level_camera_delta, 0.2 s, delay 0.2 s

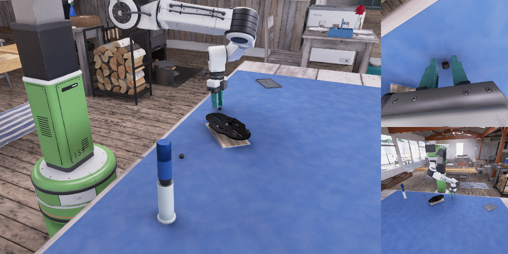R 128 531 1263, 7 100 -6, 63 0 78, 30. Base. Camera 557, 0 46 89, 100 0 0

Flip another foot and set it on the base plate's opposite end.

R501508500492500492500 B500500500
